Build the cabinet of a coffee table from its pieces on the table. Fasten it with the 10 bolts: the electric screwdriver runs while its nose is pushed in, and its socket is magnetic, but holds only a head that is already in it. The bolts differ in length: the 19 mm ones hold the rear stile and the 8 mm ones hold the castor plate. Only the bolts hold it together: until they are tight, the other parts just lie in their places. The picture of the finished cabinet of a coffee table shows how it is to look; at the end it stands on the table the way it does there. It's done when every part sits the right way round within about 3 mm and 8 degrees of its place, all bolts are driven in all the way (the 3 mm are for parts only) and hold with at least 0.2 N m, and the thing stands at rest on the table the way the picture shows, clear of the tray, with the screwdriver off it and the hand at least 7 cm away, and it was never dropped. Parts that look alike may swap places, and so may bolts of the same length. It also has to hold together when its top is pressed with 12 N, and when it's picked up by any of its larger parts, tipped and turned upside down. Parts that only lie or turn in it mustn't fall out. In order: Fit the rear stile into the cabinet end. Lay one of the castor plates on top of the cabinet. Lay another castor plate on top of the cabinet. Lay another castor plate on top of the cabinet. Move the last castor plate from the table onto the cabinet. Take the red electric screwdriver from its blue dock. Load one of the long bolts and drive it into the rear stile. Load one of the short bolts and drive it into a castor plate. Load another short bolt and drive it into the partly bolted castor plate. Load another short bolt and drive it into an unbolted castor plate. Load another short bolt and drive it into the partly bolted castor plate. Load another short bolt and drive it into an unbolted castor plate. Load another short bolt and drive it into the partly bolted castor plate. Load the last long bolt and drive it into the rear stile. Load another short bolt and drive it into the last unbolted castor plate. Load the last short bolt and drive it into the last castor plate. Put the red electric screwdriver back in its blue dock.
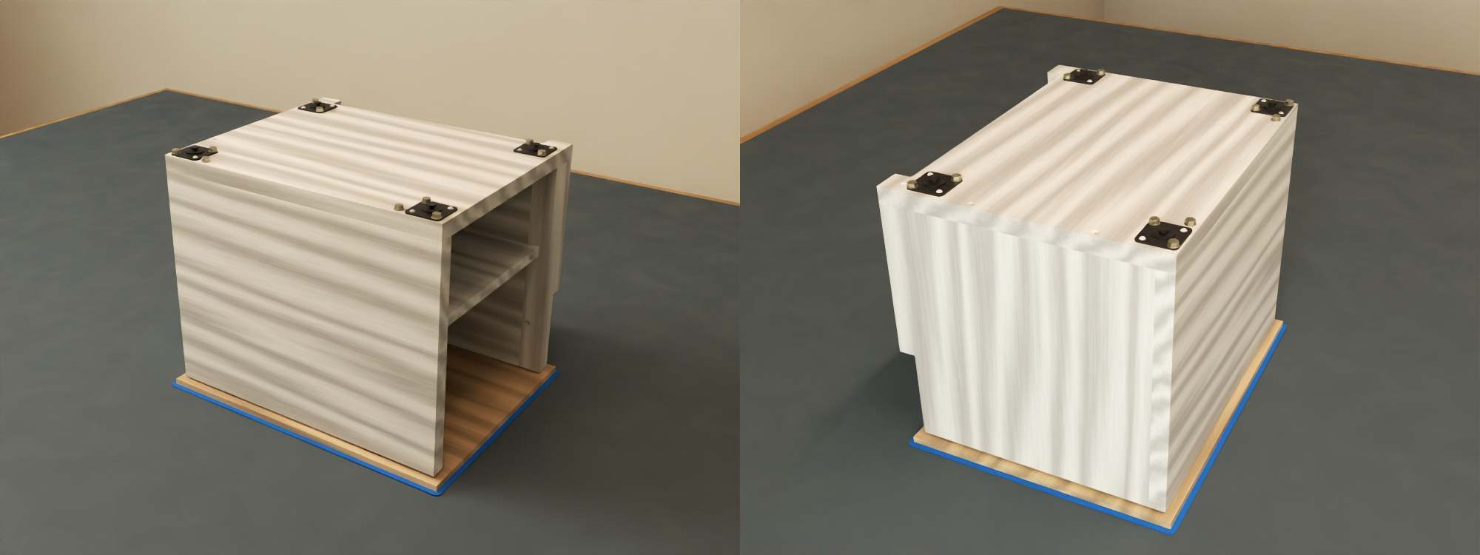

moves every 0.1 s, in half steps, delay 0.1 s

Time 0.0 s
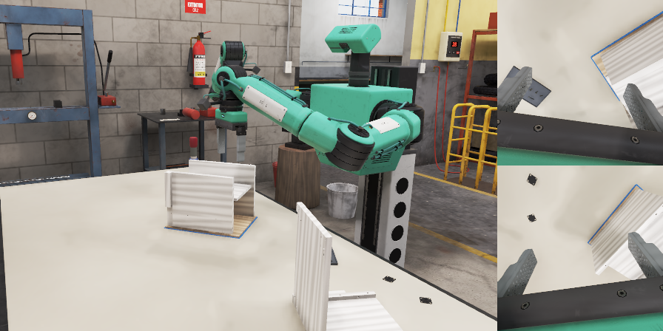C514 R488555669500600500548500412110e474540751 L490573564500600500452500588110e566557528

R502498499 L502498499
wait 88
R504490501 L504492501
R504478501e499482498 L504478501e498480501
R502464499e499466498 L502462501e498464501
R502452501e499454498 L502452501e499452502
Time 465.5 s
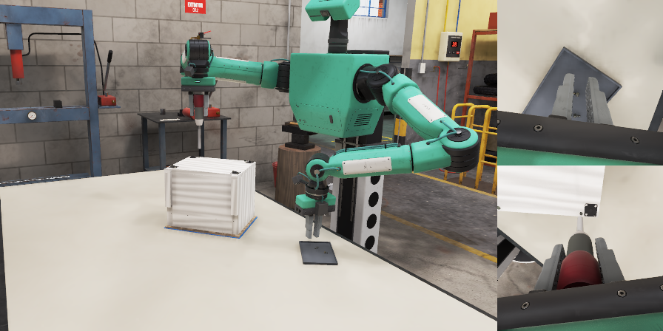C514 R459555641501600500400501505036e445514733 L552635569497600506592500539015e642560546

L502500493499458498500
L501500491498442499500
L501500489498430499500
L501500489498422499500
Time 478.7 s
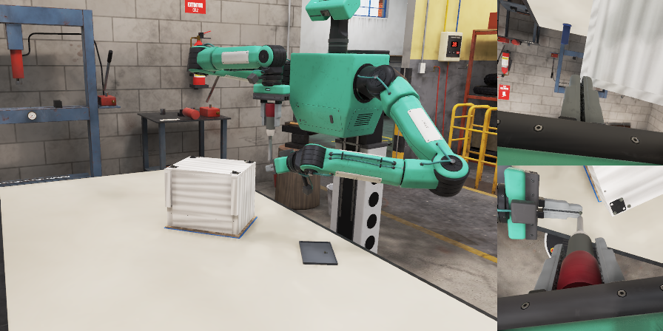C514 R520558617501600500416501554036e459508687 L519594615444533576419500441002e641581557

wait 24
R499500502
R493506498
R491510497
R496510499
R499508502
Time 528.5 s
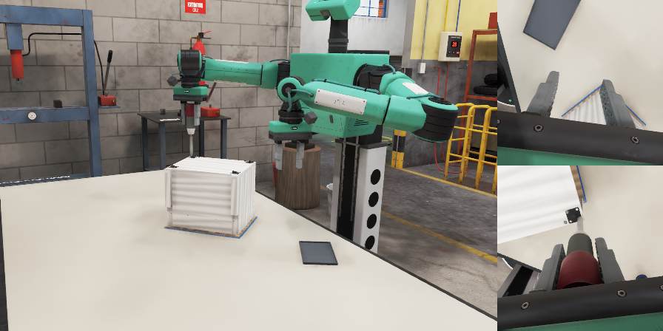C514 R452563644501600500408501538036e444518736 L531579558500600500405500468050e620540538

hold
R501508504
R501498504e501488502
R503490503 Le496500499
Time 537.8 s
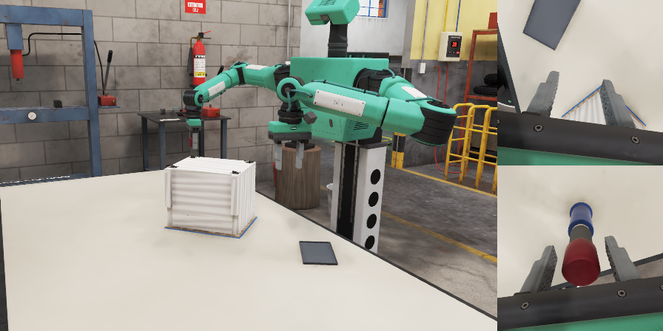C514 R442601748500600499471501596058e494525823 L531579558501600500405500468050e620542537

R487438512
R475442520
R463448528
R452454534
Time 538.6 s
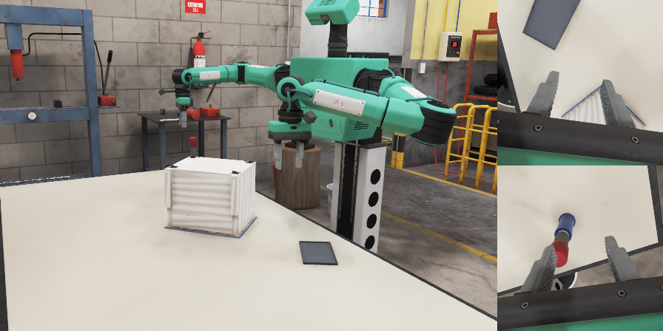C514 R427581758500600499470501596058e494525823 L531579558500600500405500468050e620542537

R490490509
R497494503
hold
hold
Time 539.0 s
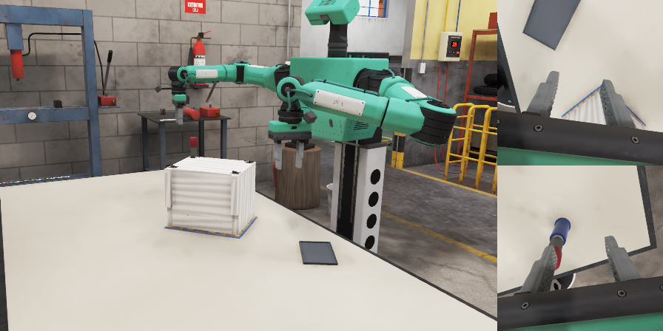C514 R424580760500600499470501596058e494525823 L531579558500600500405500468050e620542537

hold
hold
hold
hold
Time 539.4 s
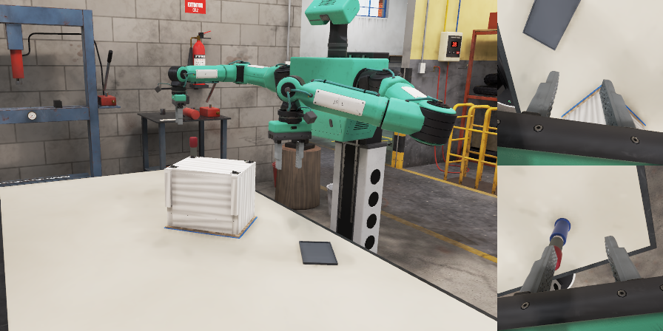C514 R424580760500600499470501596058e494525823 L531579558500600500405500468050e620542537

hold
hold
hold
hold
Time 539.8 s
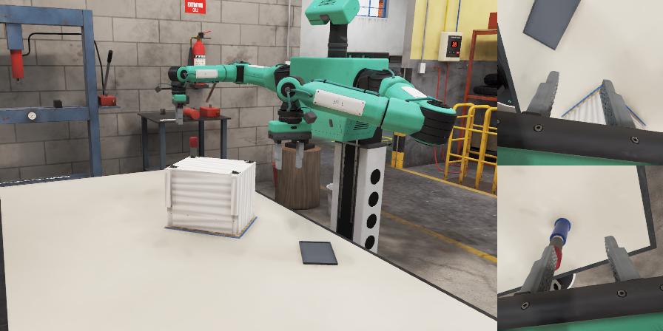C514 R424580760500600499470501596058e494525823 L531579558500600500405500468050e620542537

done
